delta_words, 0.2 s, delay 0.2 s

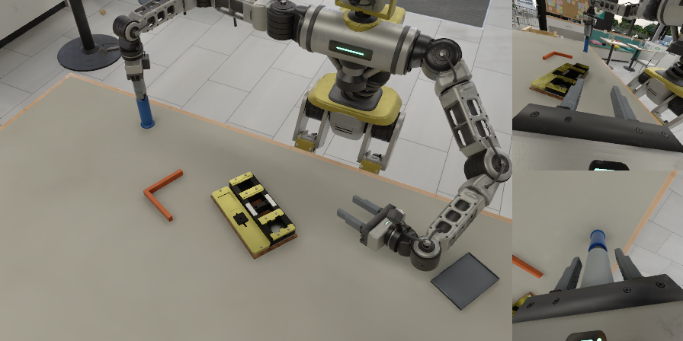R -365 890 1172, -1 100 0, -17 0 99, 62. L 231 896 703, -68 12 72, 73 0 69, 50. Base. Camera 1799, 0 74 68, 100 0 0

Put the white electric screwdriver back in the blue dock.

R up 15 away 1 tipaway 0 L right 0 B500500500
